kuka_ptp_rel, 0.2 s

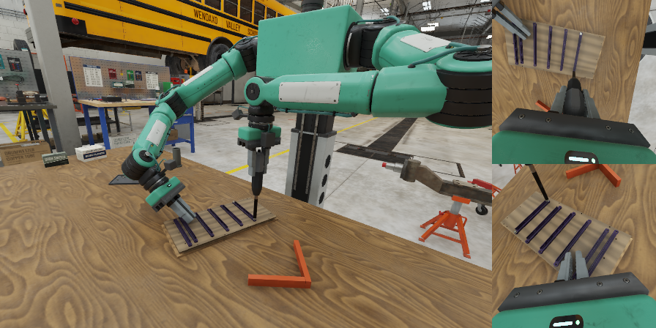R joints 52 29 -81 70 -70 65 -93, 553 -65 790, -33 63 -70, 89 46 0, 8. L joints 70 32 -92 121 -112 88 -16, 418 72 939, 0 0 -100, -96 28 0, 30. Torso joints 730. Base. Camera 887 406 1155, -74 -59 -33, -64 77 4

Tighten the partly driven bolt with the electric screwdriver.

R: GRIP(9.0)
L: PTP_REL {A1 -0.13, A2 0.05, A3 -0.11, A4 -0.14, A5 -0.18, A6 -0.16, A7 -0.14}
L: GRIP(19.8)
